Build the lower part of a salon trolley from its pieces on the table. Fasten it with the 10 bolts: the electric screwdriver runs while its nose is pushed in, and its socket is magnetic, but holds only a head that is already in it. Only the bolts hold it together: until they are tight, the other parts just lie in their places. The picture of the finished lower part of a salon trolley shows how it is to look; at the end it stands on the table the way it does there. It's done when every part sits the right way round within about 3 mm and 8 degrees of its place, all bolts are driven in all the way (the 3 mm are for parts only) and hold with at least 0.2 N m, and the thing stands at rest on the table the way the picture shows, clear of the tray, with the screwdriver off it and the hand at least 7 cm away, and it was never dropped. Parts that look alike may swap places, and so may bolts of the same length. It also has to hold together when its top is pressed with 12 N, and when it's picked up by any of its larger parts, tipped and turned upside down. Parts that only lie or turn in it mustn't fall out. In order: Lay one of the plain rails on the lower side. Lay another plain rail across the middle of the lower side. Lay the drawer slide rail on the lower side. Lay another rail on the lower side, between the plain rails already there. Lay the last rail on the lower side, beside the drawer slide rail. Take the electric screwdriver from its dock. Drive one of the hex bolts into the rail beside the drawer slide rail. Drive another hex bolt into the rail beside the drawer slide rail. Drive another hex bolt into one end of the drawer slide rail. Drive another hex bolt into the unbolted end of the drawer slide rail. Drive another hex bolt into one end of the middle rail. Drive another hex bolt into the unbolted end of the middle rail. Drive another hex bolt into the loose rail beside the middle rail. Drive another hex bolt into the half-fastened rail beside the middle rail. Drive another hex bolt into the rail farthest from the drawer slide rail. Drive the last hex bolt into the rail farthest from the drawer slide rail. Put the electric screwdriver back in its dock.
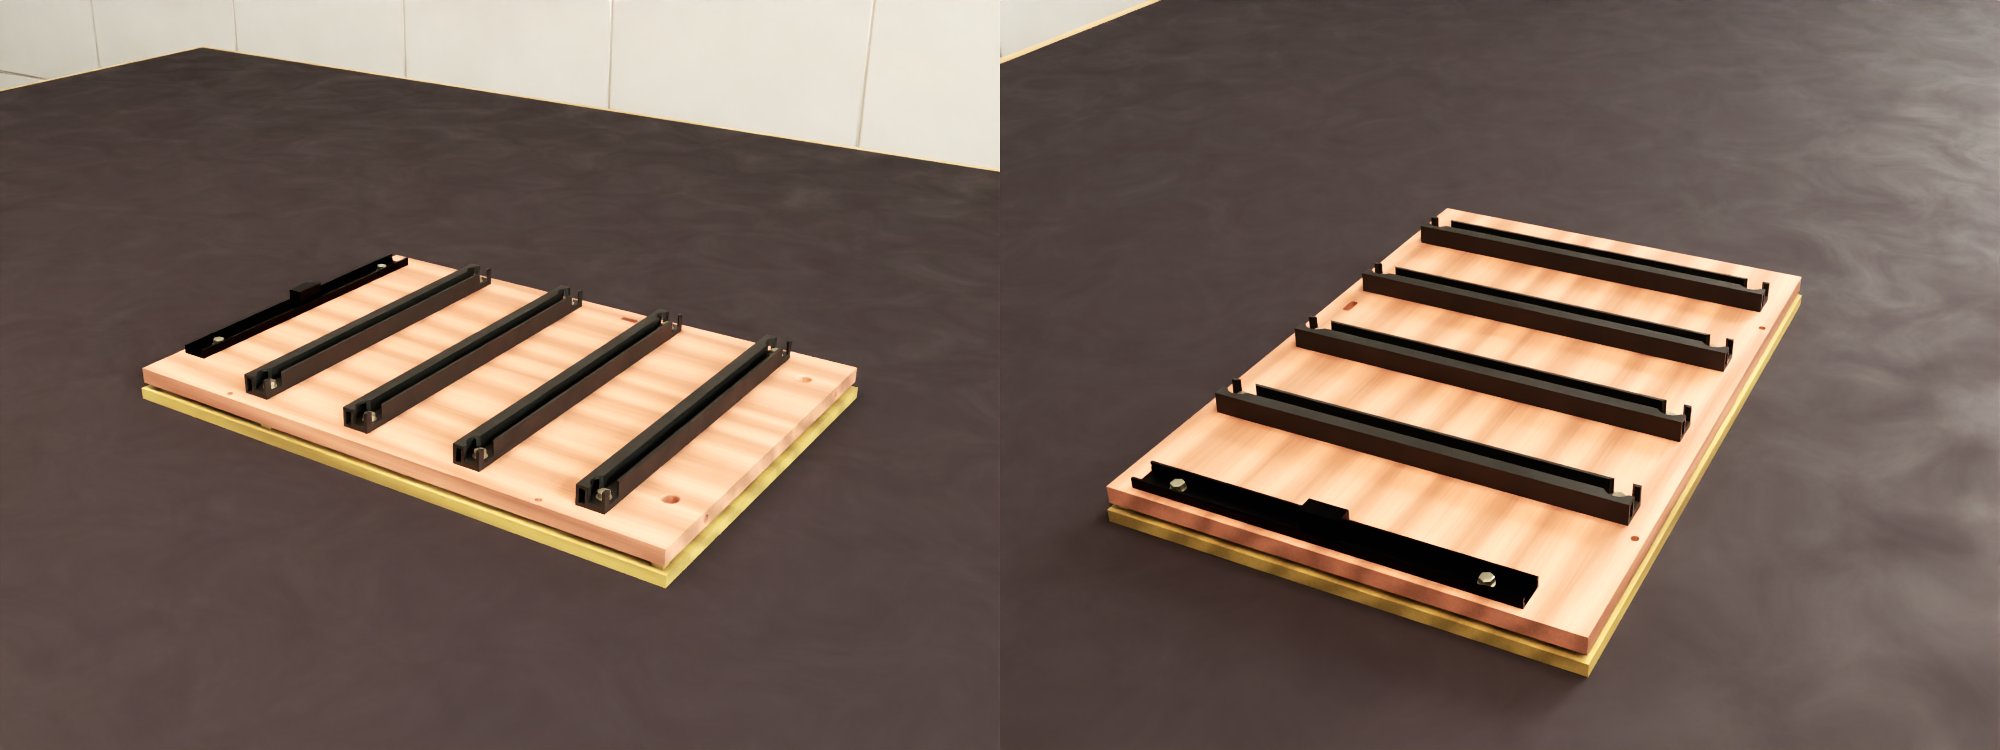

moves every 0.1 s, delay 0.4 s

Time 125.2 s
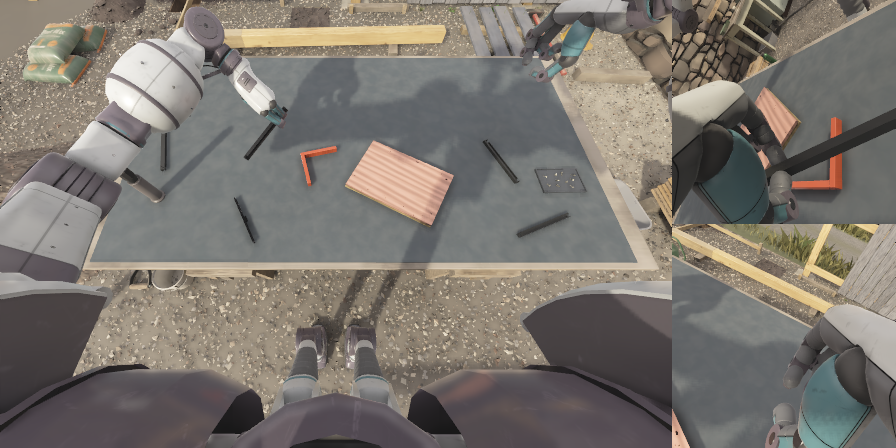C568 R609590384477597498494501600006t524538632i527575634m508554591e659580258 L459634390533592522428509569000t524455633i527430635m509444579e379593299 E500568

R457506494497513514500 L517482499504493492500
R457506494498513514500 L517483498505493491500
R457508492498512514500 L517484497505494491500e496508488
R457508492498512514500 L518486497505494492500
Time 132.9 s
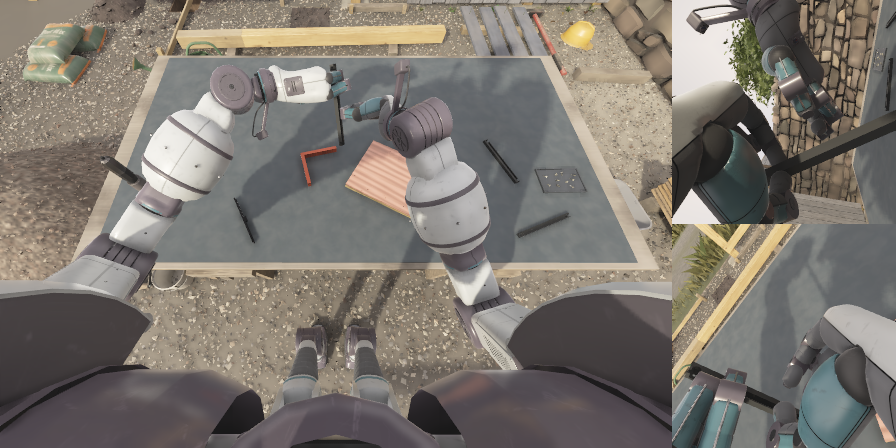C568 R509611375417540539555546569007t524538633i527578636m508554593e588643253 L502603388554543572417543536000t524455633i527430635m509444579e387620274 E500568

R491507508503497501500e502499501
R490507508503498501500
R490506507502499501500
R491503505
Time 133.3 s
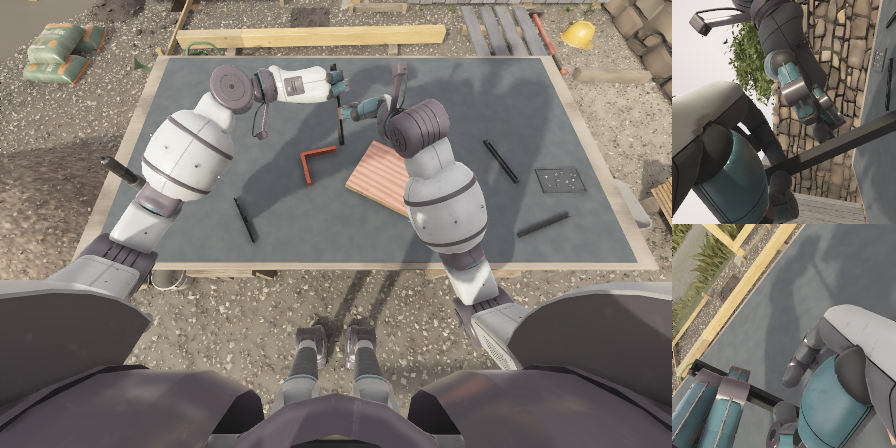C568 R507613377416538538553545572007t524538633i527578636m508554593e588643253 L502603388554543572417543536000t524455633i527430635m509444579e387620274 E500568

R494501503
hold
R500501500
Rt500501500i500499500
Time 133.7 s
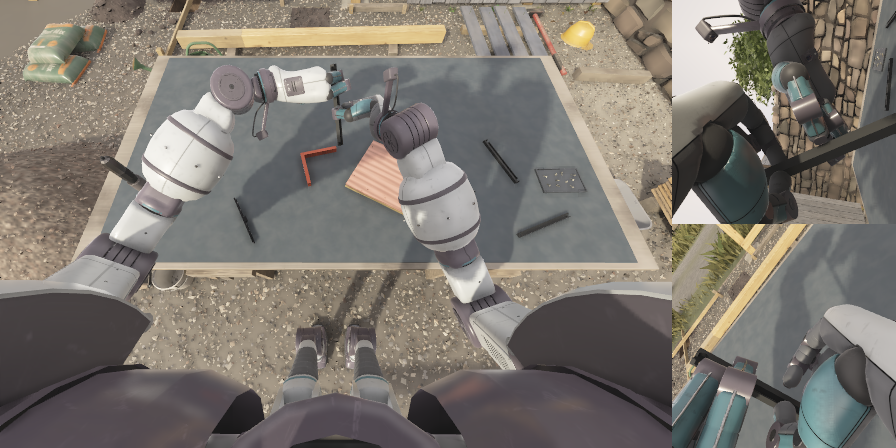C568 R503615380414536537550543575007t524538633i527578636m508554593e587643253 L502603388554543572417543536000t524455632i527429635m509444579e387620274 E500568

Rt500505500i500495500
hold
Rt500504500i501495500
Rt500498500 Li501505498
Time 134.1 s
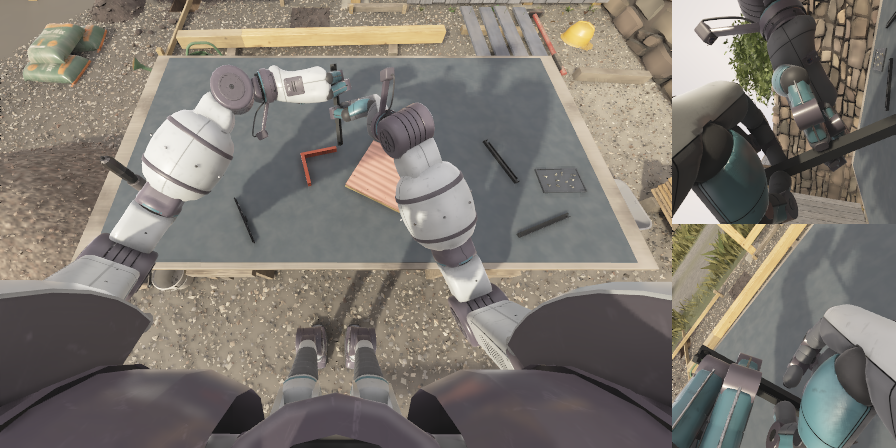C568 R502615380414536537551543575007t524538633i527578636m508554593e586643254 L502603388554543572417543536000t524455632i527429635m509444579e387620274 E500568

Rt500500499i500498499
Rt500503498i500497498m500500497
Rt500505497m500499496 Lt501496499
Rt501506498i501496498m500500496
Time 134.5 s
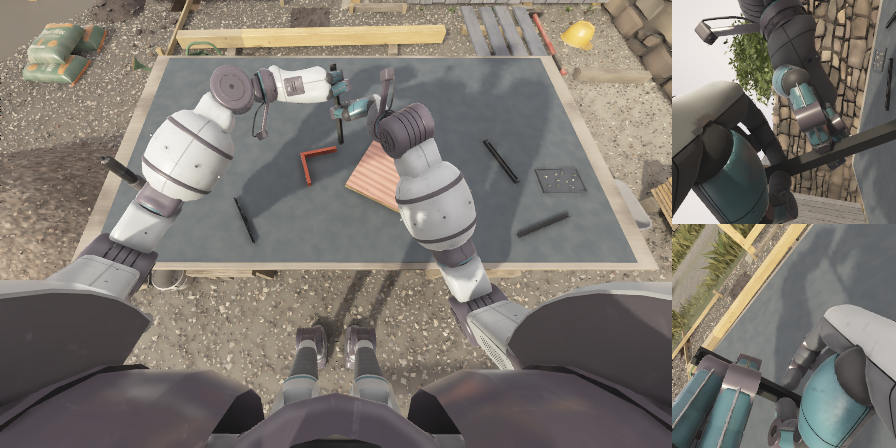C568 R502615380414536537551543575001t524542634i527573636m508554593e586643254 L502603388554543572417543536000t524455632i527429635m509444579e387620274 E500568

Rm500500496
Rm500500496
Rm500500496
Rm500500496
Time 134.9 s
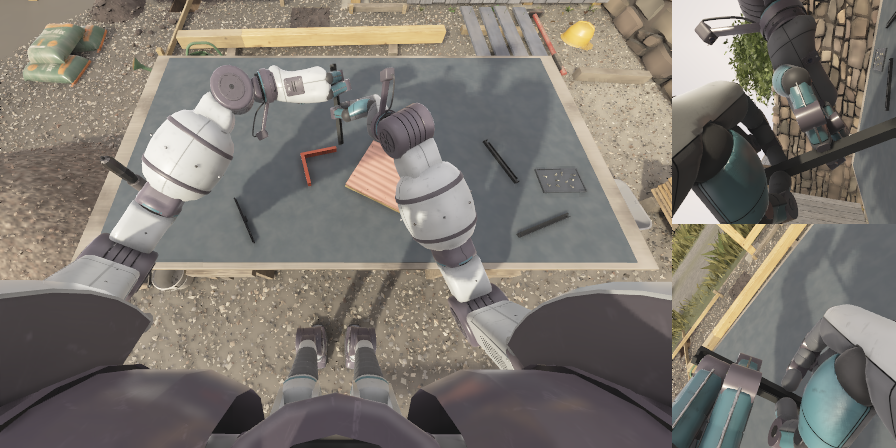C568 R502615380414536537551543575000t524542633i527572635m509554589e586643254 L502603388554543572417543536000t524455633i527430635m509444579e387620274 E500568

Rm500500496
Rm500500496
Rm500501497
hold
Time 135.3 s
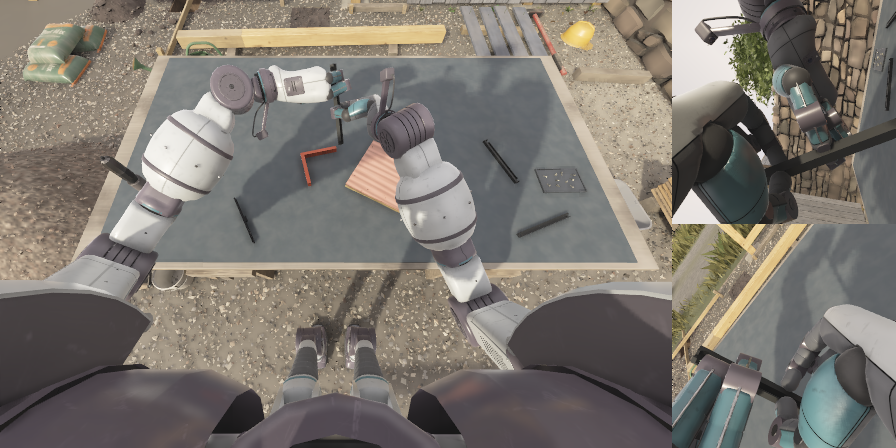C568 R502615380414536537551543575000t524543633i527572635m509554584e586643254 L502603388554543572417543536000t524455633i527430635m509444579e387620274 E500568

Rm500502498
hold
hold
hold
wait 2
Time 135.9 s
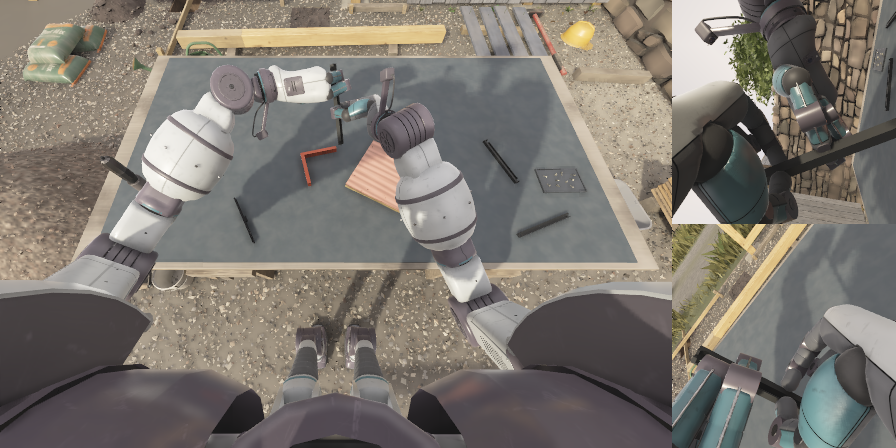C568 R502615380414536537551543575001t524543633i527572635m509556579e586643254 L502603388554543572417543536000t524455633i527430635m509444579e387620274 E500568

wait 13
Lt500498499i500502499
Lt500501500i500500501
Li500499500
Lt500501500
Lt500501500i500499499
Lt500502500i500498500
Lt500506501i499494500m500500501
Lt501507500i499492500m500501507
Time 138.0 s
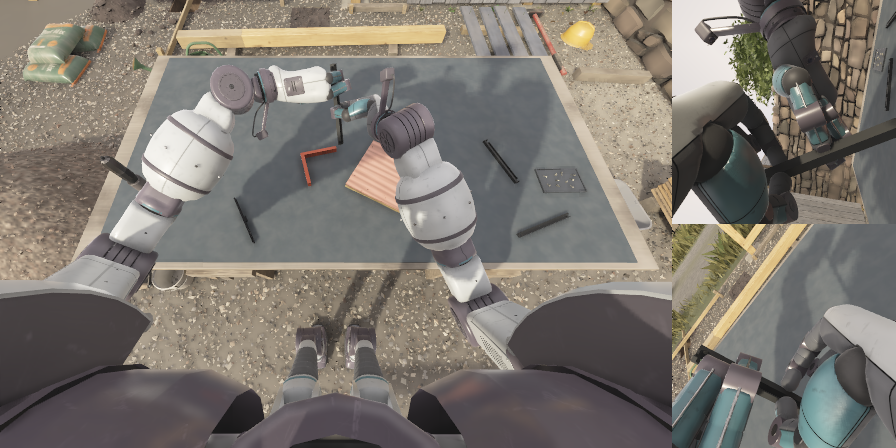C568 R502615380414536537551543575001t525543633i527572635m509556578e586643254 L502603388554543572417543536000t523457633i527428636m509444579e387620274 E500568

Lt501505500i499494500m500500507
Lt501501500m500500507
Lm500500507
Lm500501506
L499499499
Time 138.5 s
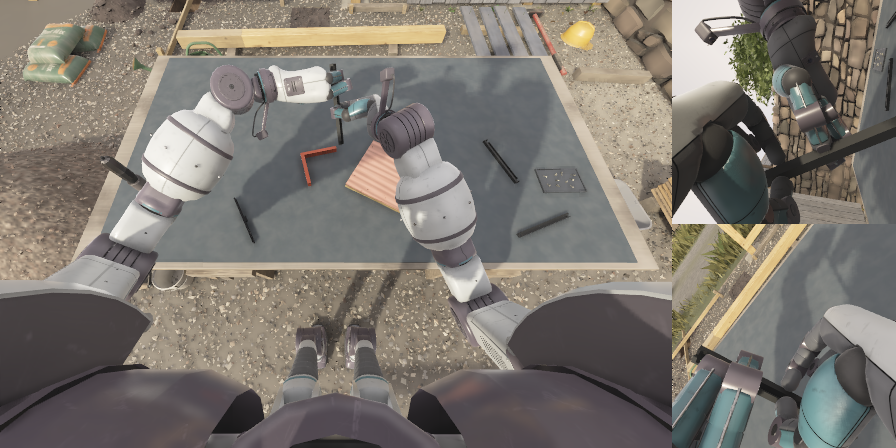C568 R502615380414536537551543575001t525543633i527572635m509556578e586643254 L502603388554543572417543536009t524463633i526422635m509445583e387620274 E500568

L498498497m500500502
L496497494
L494496492
L492494490
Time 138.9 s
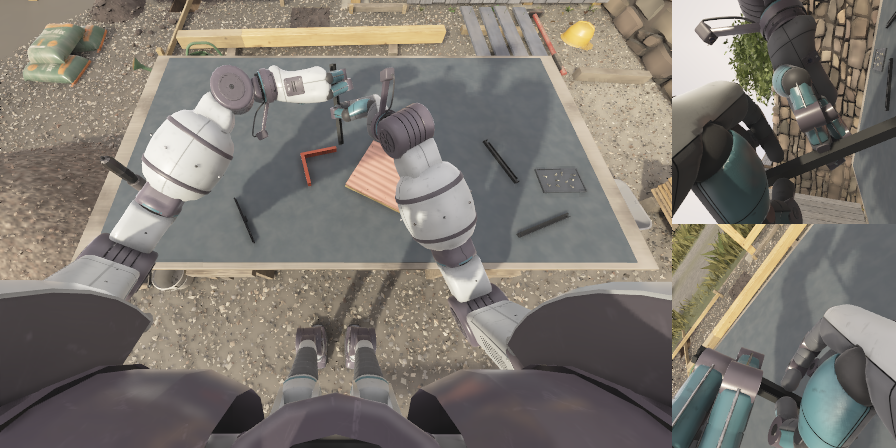C568 R502615380414536537551543575001t525543633i527572635m509556578e586643254 L502603388554543572417543536010t524463633i526420636m509446591e387620274 E500568

L491493489
L491494490
L493495491
L496496494
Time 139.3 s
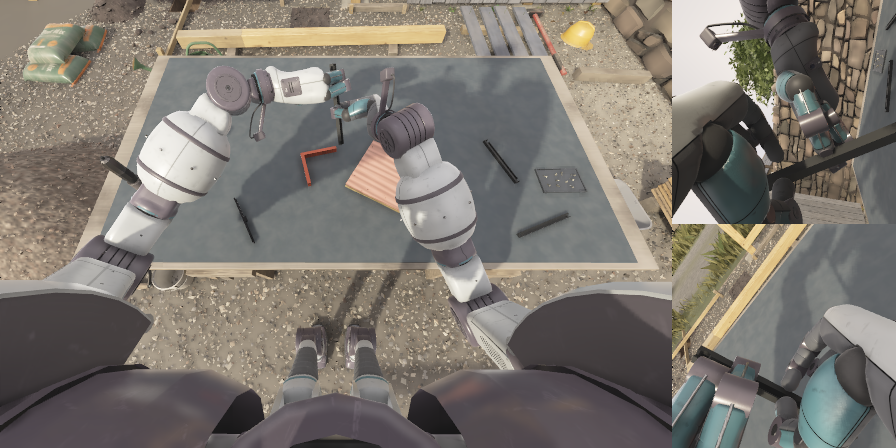C568 R502615380414536537551543575001t525543633i527572635m509556578e586643254 L500601385554543572417543536010t525463633i526420636m509445593e384619272 E500568

hold
hold
hold
L499500500
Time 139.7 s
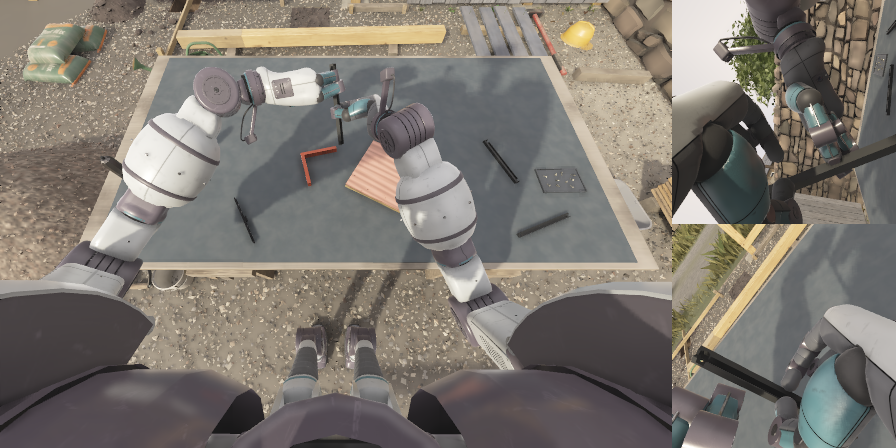C568 R502615380414536537551543575001t525543633i527572635m509556578e586643254 L496599381554543573417543536010t525463633i526420636m509445593e381618269 E500568

hold
hold
hold
hold
Rt501504499
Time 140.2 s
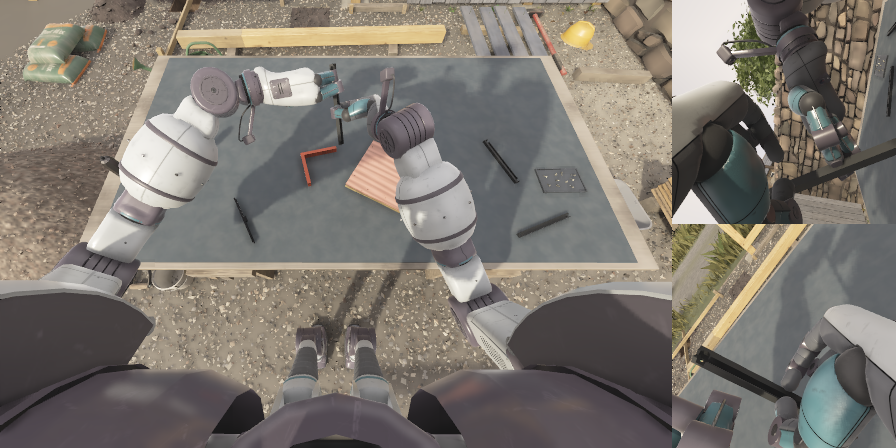C568 R502616380414536537551543575001t525543633i527572635m509556578e586643254 L496599381554543572417543536010t524463633i526420636m509445593e380618269 E500568

hold
hold
hold
Ri501495498
hold
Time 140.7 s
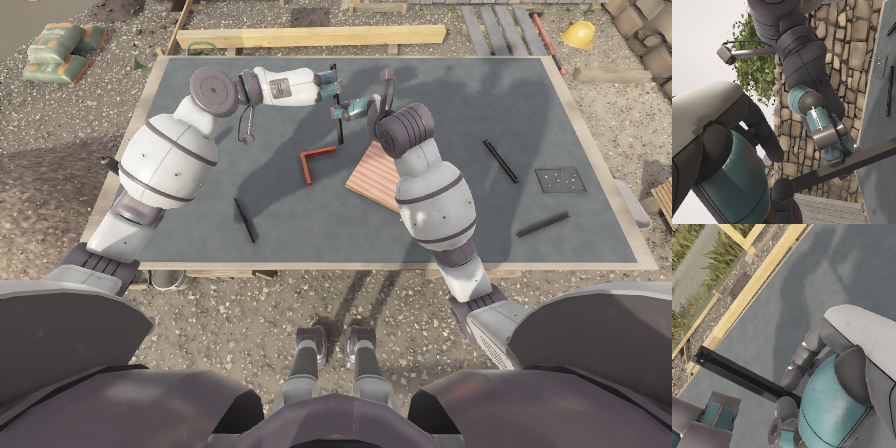C568 R502615380414536537551543575001t525543633i527572635m509556578e586643254 L496599381554543572417543536010t525463633i526420636m509445593e380618269 E500568

Rt501505498
hold
hold
hold
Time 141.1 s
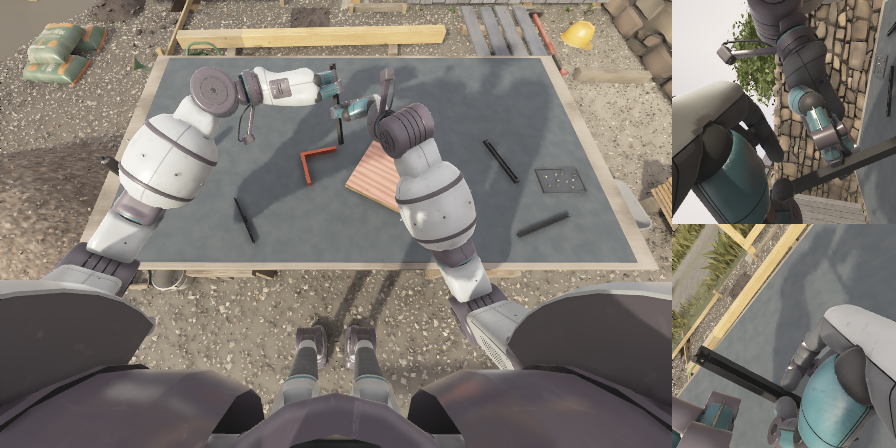C568 R502615380414536537551543575001t525543633i527572635m509556578e586643254 L496599381554543572417543536010t525463633i526420636m509445593e380618269 E500568

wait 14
R500500499
R501499499 L499499499
R503498498 L498499497
R506497497 L494499495498499500500
R509498496501499499500 L491501494497499501500
R511497495501498499500 L487503495496498502500
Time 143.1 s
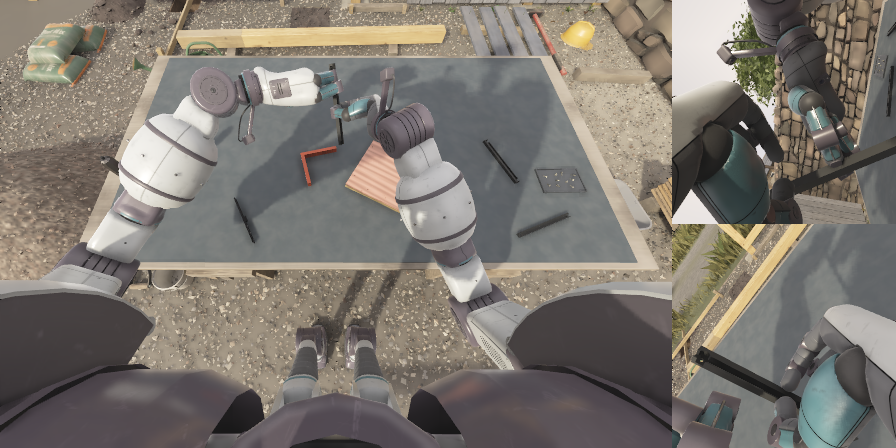C568 R502615380414536537551543575001t525543633i527572636m509556578e586643254 L496599381554543572417543536010t525463633i526420636m509445593e380618269 E500568

R514498494501497498500 L485506497494497503500
R518501494503494496500 L483507498493497503500
R522505494504490493500 L483507497492497503500
R524507494505487491500e550479498 L482508496492497504500e481484496
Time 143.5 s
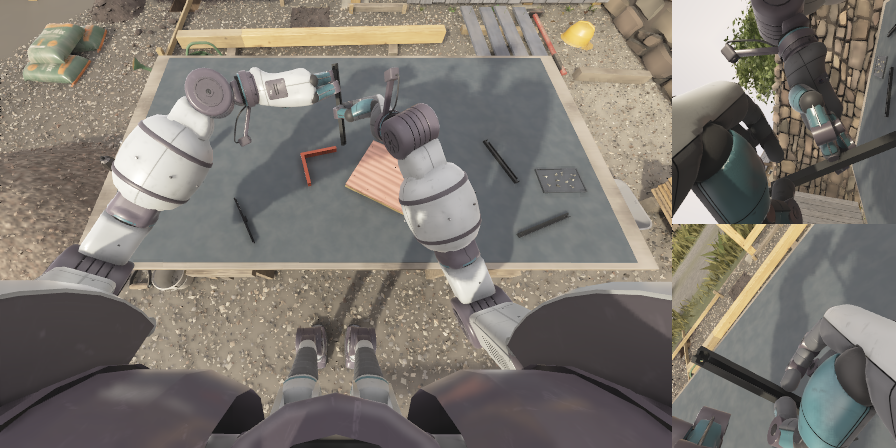C568 R505615379414537537550542575001t525543633i527572636m509556578e590642252 L493599379553546572416544534010t525463633i526420636m509445593e376616267 E500568

R524508494506486490500 L481508496492497504500
R524509494507486490500 L480509498492497503500
R523510494507485490500 L481509498492497503500
R522510494506485490500 L481508498492497503500
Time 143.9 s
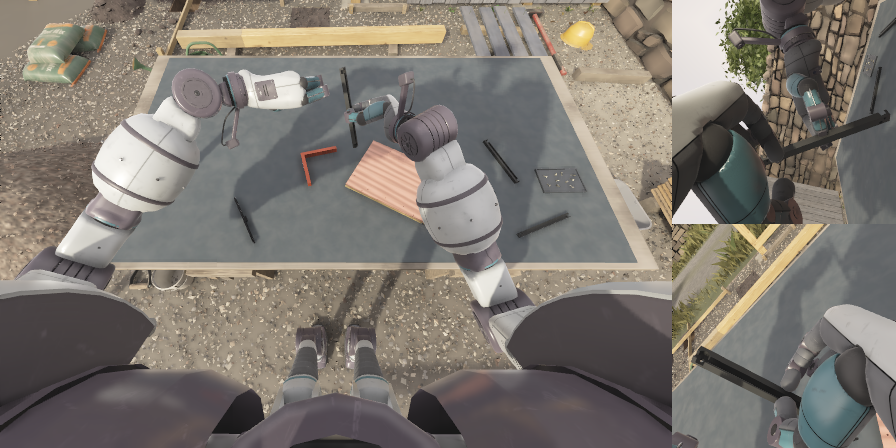C568 R513616376414542529545535582001t525543633i527572636m509556578e605637251 L485602377547555569413543525010t525463633i526420636m509445593e369610265 E500568

R523510494506485490500 L482508498492497504500
R523510494507485490500e542466500 L482509498492497504500
R523509493507486490500 L481508498493496503500
R523510493506486490500 L481508497492496503500
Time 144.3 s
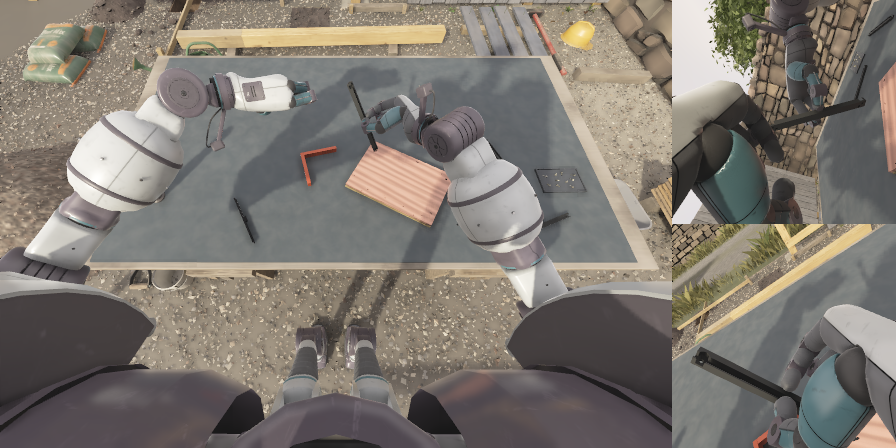C568 R521619373416551518533522592001t525543633i527572636m509556578e620628250 L478606376542564564411541517010t525463633i526420636m509445593e365606263 E500568

R522511492506485490500 L481508496492497503500
R523511492506485490500 L480508497492497504500
R524512492506485490500 L480509497492497504500
R523511492507486489500 L481508497492497503500
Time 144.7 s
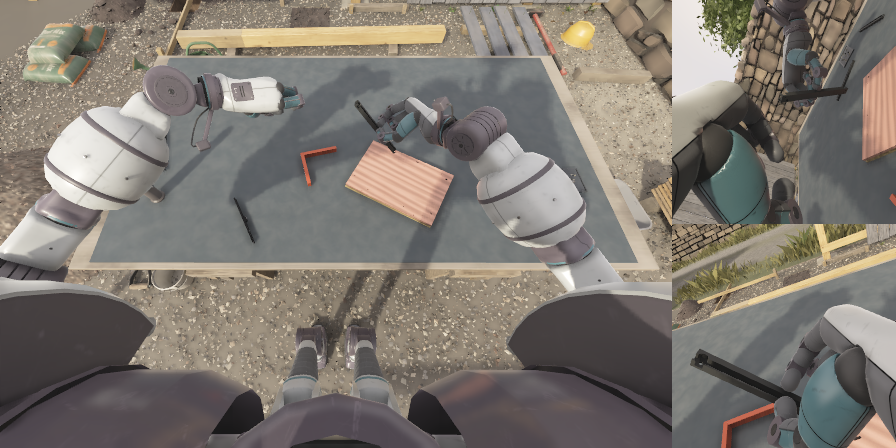C568 R531624370422563506515509599001t525543633i527572636m509556578e637615249 L470610375535573559408538508010t525463633i526420636m509445593e359601261 E500568

R521512492507486489500 L481508497492497503500
R521512492506485490500 L481508497492497504500
R522513491506485490500 L481508498492497504500
R522514491506486490500 L482509498492497503500
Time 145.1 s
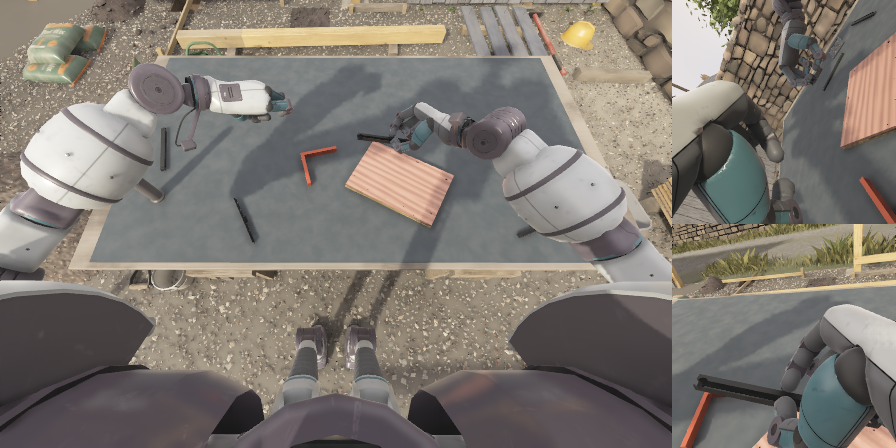C568 R543630365434575496491497600001t525543633i528572635m509556578e651598249 L460614373528582550406534498010t525463633i526420636m509445593e354595259 E500568

R521516491506486490500 L482508498492496503500
R520515492506485489500 L481508498492496504500
R520516492506485489500 L481508499492497504500
R521516492506486490500 L481508498492497503500
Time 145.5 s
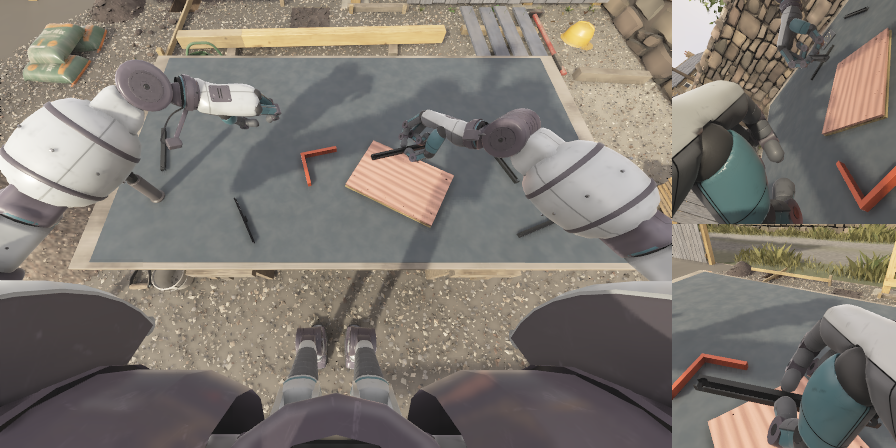C568 R552636362448585492469491595001t525543633i528572635m509556578e657589249 L452618371522588541405529490010t525463633i526420636m509445593e351591258 E500568

R520516491506486490500 L481508498492497503500
R521517490506486489500 L481508497493497504500
R521518490506486489500 L481508497492497504500
R520519491506485490500 L481508498492497504500
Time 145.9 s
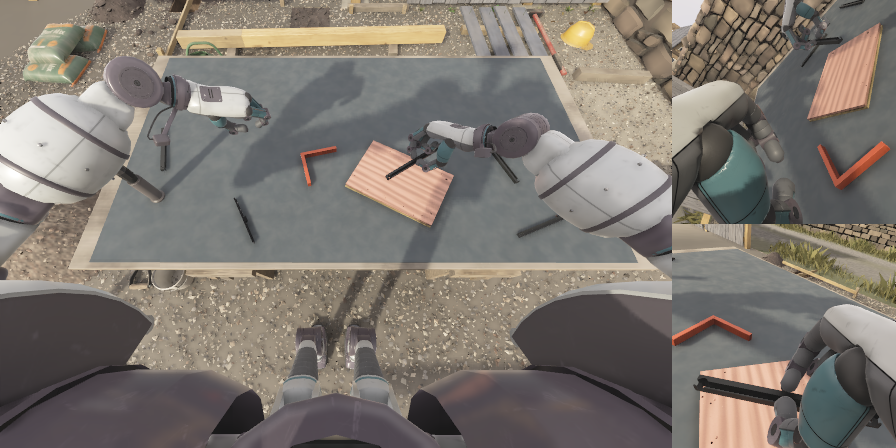C568 R561642358462592491450488586001t525543633i528572635m509556578e659585248 L444621370517593533404523483010t525463633i526420636m509445593e349588258 E500568

R518520492506486490500 L481509499492497504500
R518520494506487490500 L482509498492496503500
R517520495505488491500 L481509498492496503500
R513521496504491493500 L481509498492497504500
